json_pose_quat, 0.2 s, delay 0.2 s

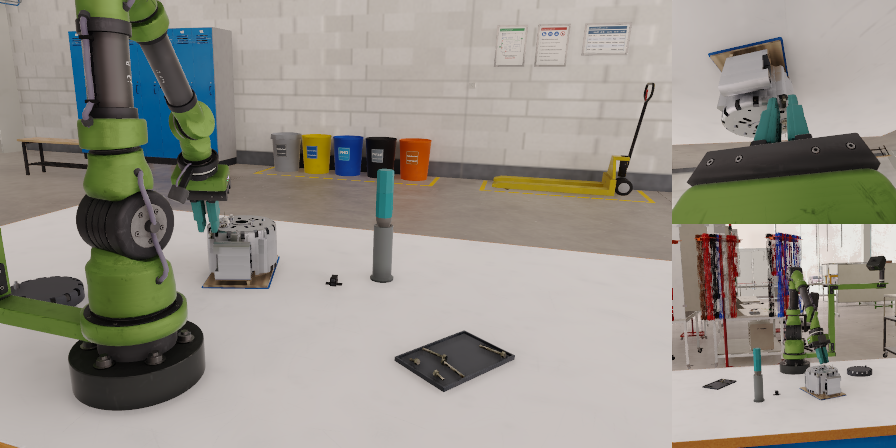R 320 92 122, 38 16 -91, -33 94 2, 14. Camera -504 -452 383, 91 31 -26, 33 -94 1
{"arm": {"position": [0.320, 0.092, 0.122], "rotation": [0.206, -0.163, 0.964, 0.047], "gripper": 0.014}}

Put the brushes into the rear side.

{"arm": {"position": [0.321, 0.091, 0.151], "gripper": 0.040}}
